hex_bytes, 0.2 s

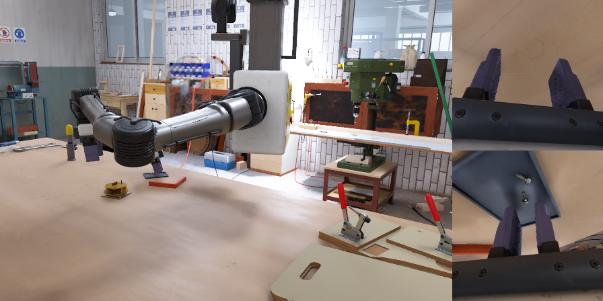R -329 527 1889, 27 96 1, -7 1 100, 20. L -408 290 1202, 8 100 1, 14 0 -99, 60. Base. Camera 557, 0 22 98, 100 -1 0

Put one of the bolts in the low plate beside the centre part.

8017FD804800800800D808008008008008008005DD800800800
